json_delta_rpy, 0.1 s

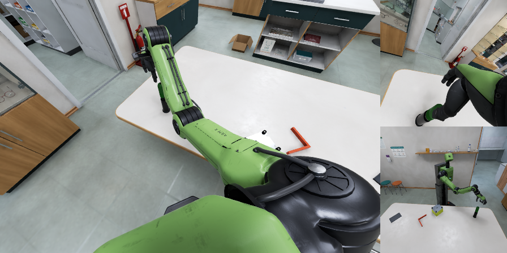R 709 -68 1036, 4 2 -100, 98 19 4, 70, tips 15 4 124, 24 89 125, 6 89 125, -10 41 66. Base. Head -22 56. Camera 120 -26 1434, 52 -21 -83, -38 -93 0

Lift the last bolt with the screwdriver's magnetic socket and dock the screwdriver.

{"arm": {"position": {"x": -1.5, "y": -10.5, "z": -0.1}, "rotation": {"roll": -0.3, "pitch": -0.1, "yaw": -1.3}}, "base": {"forward": -0.4, "left": 0.0, "turn_left": -0.1}}
